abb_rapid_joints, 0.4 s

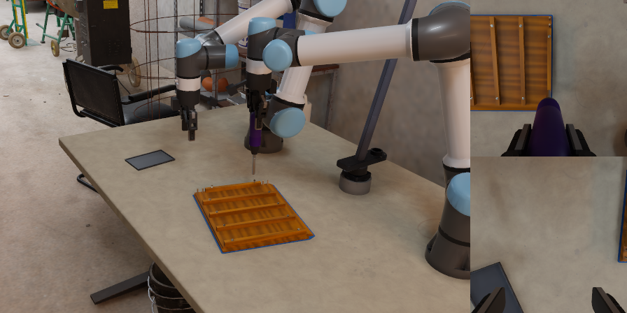R joints -12 -15 133 118 90 3, 421 -358 910, 0 0 -100, 26 97 0, 84. L joints 55 18 85 103 90 40, 299 -158 1000, 0 0 -100, -26 -97 0, 36. Camera 1157 989 1547, -51 -75 -43, -83 55 4
T_ROB_R: MoveAbsJ [-12.1,-14.5,132.6,118.4,90.0,3.0], vmax, fine, tool0;
T_ROB_R: g_MoveTo 83.6;
T_ROB_L: MoveAbsJ [55.2,17.8,85.0,102.8,90.2,40.3], vmax, fine, tool0;
T_ROB_L: g_MoveTo 36.0;

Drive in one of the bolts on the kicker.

T_ROB_R: MoveAbsJ [-12.1,-14.5,132.5,118.3,90.0,3.1], vmax, fine, tool0;
T_ROB_L: MoveAbsJ [55.7,17.9,86.5,104.4,90.2,40.7], vmax, fine, tool0;
T_ROB_L: g_MoveTo 26.2;
